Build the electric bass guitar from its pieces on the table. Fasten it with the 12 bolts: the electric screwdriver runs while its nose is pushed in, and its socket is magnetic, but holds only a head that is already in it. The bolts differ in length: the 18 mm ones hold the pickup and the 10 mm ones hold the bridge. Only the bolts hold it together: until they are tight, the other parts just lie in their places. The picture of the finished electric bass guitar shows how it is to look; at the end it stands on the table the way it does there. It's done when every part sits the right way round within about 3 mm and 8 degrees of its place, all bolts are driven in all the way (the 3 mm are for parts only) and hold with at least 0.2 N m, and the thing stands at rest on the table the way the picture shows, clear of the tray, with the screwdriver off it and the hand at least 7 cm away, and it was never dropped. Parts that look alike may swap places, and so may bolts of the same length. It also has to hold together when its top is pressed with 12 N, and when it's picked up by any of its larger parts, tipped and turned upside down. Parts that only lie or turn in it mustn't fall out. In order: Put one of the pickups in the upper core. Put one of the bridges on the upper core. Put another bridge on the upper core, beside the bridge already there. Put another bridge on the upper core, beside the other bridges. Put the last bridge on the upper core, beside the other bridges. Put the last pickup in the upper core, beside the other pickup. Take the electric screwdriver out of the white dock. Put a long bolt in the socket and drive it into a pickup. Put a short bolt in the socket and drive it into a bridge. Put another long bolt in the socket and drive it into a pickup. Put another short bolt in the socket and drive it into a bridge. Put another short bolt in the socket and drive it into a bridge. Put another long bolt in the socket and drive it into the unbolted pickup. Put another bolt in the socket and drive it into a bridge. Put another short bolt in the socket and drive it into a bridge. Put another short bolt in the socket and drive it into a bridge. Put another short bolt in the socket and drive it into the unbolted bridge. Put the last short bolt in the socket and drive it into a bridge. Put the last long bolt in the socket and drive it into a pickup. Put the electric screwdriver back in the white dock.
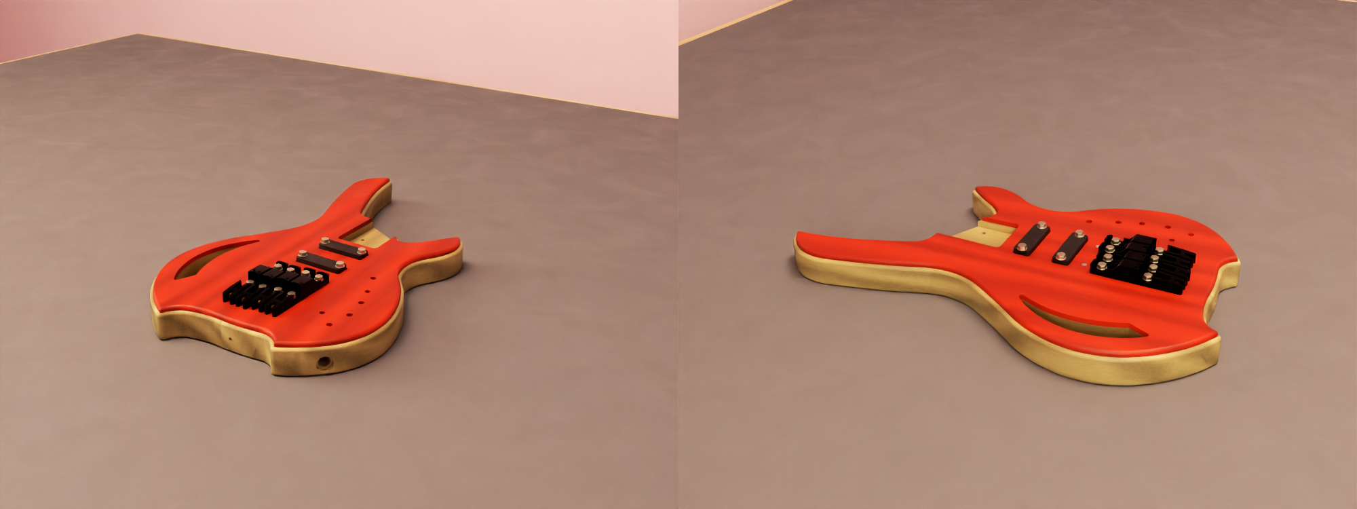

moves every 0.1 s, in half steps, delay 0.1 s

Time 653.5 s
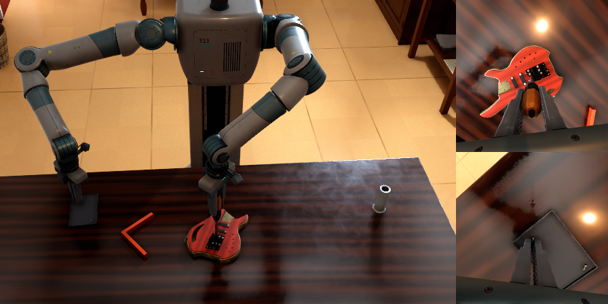C544 R372888585500600500576500435002e336785654 L499848541500600500442500419027e562740583

hold
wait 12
R508486500500502498500
R517464496501506494500
R543446486501510488500
R577442474503516480500
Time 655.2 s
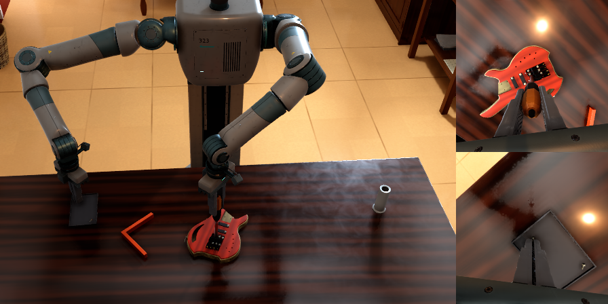C544 R373885584502600501575499434002e336784654 L498848541500600500442500419027e562740583

R606452464504520474500
R626468459505522472500
R632480457507524471500
R635490453507524471500e534558436
R636492451507524471500
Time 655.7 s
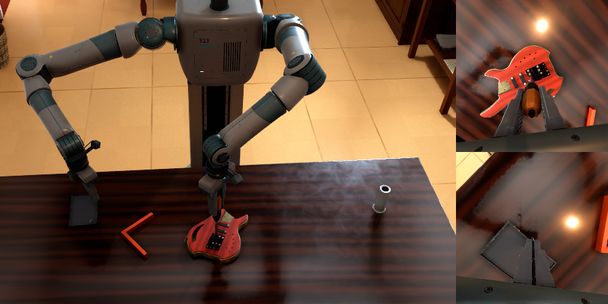C544 R396878576520598503563489423002e340793644 L499848541500600500442500419027e562740583

R636492451507522471500
R638492452509522471500
R640490452512522470500
R638490452511522472500
R635490453511522472500
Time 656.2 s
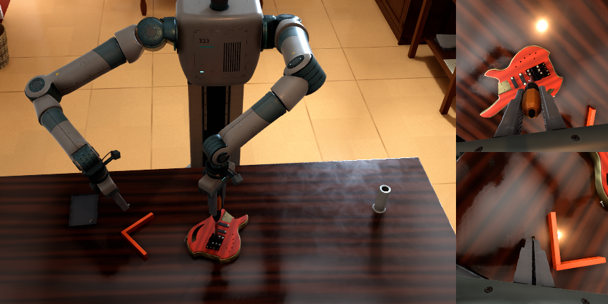C544 R424877566541591505546484413002e350806631 L499848541500600500442500419027e562740583

R635492455513522472500
R635492455514522470500
R635490455515520471500
R635488453515520471500
R636488451515520473500
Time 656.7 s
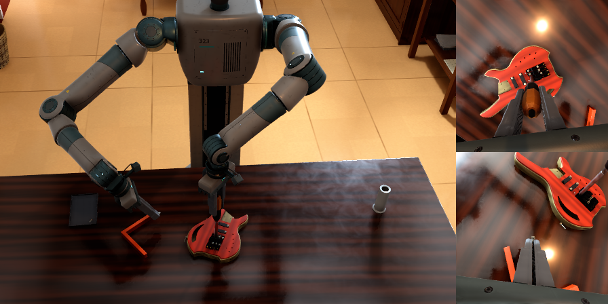C544 R452875556559580507529486405002e364817619 L499848541500600500442500419027e562740583

R635492453517518473500
R633496455517518473500
R630500456517518473500
R617508461516516475500
R597522468516514477500
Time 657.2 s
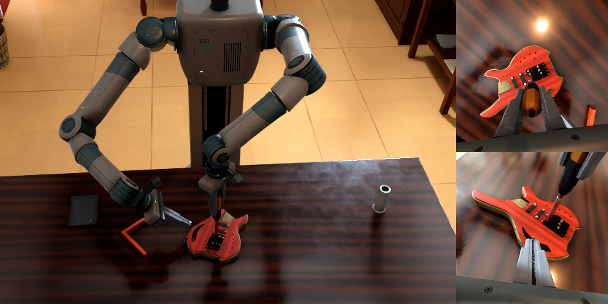C544 R480875545575566508515495401002e382828609 L499848541500600500442500419027e562740583

R565528479510510484500
R536528488506506491500
R514520495
R504512499
R501508502
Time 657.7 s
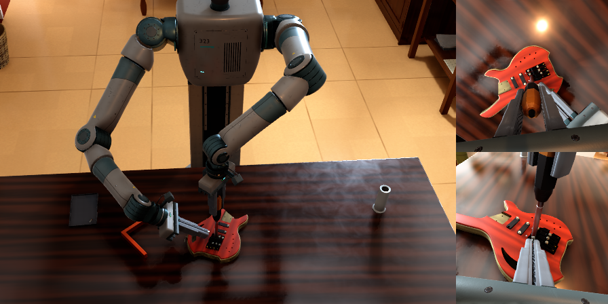C544 R491880541581559508509501400002e390833608 L498848541500600500442500419027e562740583

hold
hold
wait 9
L501480502501500502500
L500460502501500504500
L497446503504500516500
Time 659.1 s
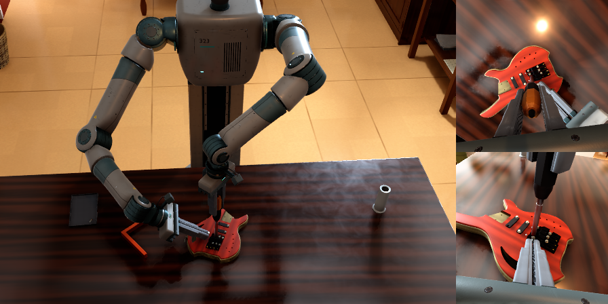C544 R491880541581558508509500400002e390833608 L499847541500600500442500419027e563739584

L492448506507500529500
R490486506501500504500 L488456507511500540500
R475464510504500507500 L485460509514500545500
R446446519511502513500 L481462512513500547500
R420438534518504519500 L476460513513500547500
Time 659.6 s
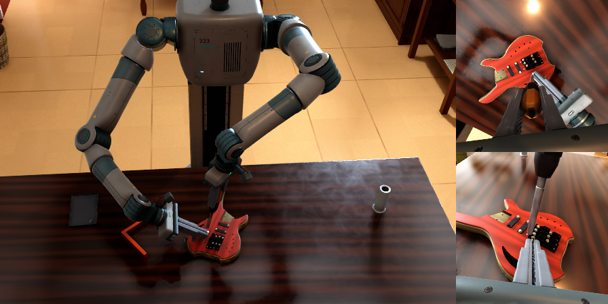C544 R488878542579560508509502400002e387830608 L496837542477597506443492419027e579742585

R398442545521504522500 L471462516511500546500
R391448549523504524500 L469466515511500546500
R400458545521504522500 L469478515510500542500
R414468538518504519500 L472490514509500537500
R442480527513502514500 L477502511506500526500
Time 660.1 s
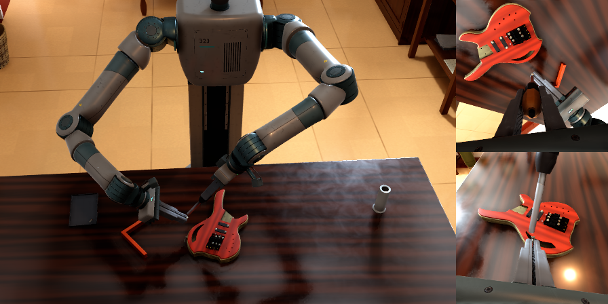C544 R468867550570570515504517401002e372818611 L490831545448584514447481417027e592754586

L482510508
L486510507
L490508506
L495504505
R501496502
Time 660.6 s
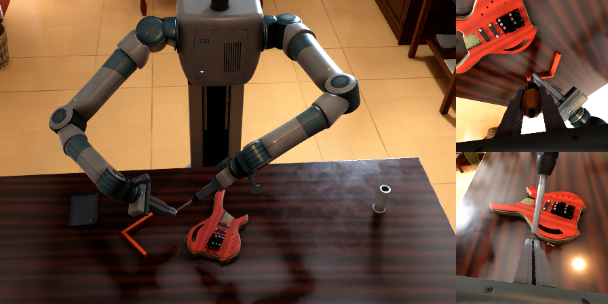C544 R462866552567572517502521402002e370816612 L486833545441579515449478417027e592759585

hold
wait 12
L501498502
L497500503
L495504505
L493504504
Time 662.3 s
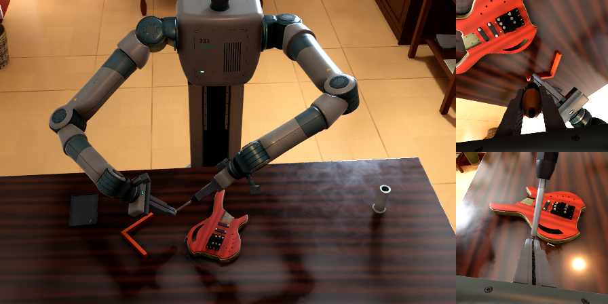C544 R462865552567572517502521402002e370816612 L485834546441579515449478417027e592759585

hold
L497500503
L499500504
hold
hold
hold
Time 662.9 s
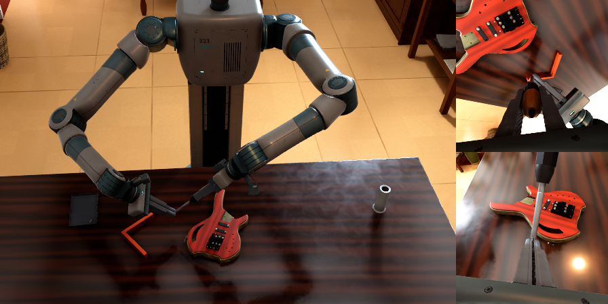C544 R462866553566573517502521402002e370816612 L485835546441579515449478417027e591760585

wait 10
L499496504
L499496504493510502500
L499496504484522504500
L501496504473538510500
L501498502462552511500
L501498502455560514500
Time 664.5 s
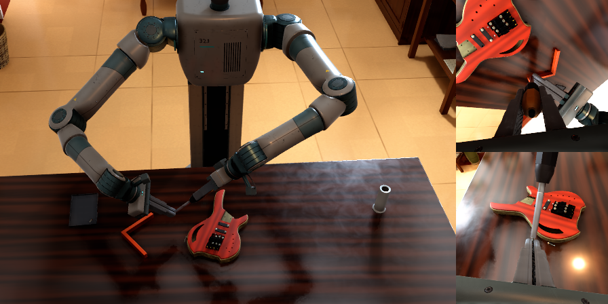C544 R462865553566573518502521402002e370816612 L484835546442580515436466431027e591762585

L501498502453564513500
L501498504453566515500
L501498504453566515500
L499498504453566515500
L501498504453564513500e498526500
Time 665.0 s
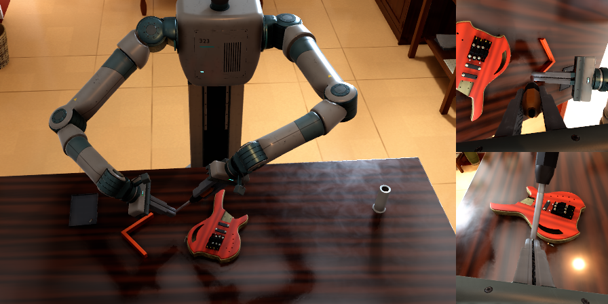C544 R462865552567572517502521402002e370816612 L484835546442580515419444483027e593768585

Re503498495 L501496504453564513500
L501496504455564514500e496524499
hold
L500496502491516504500
L499496504504494499500
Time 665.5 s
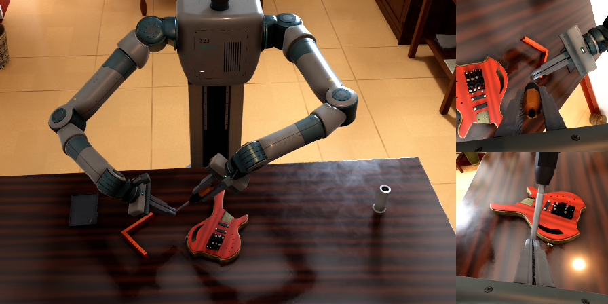C544 R462865552567572517502521402001e369816612 L484835546442580515425440527027e593771585

L499498504509488498500
hold
L501498502504496501500
hold
hold
